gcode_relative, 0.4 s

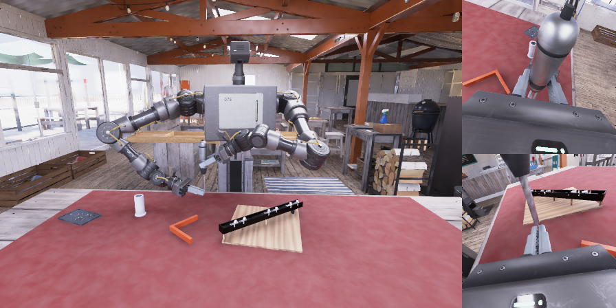R 282 -200 86, 33 92 -23, 94 -34 0, 3. L 287 -191 222, -8 -87 -48, -100 8 0, 35. Base. Camera 1359 -188 527, -96 11 -24, 11 99 0

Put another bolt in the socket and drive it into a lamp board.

T1 G91 G1 X0.4 Y2.4 Z4.8 A11.4 B-4.2 C-0.3 S5.9
T2 G91 G1 X0.0 Y0.0 Z0.0 A0.0 B0.0 C0.0 S0.5
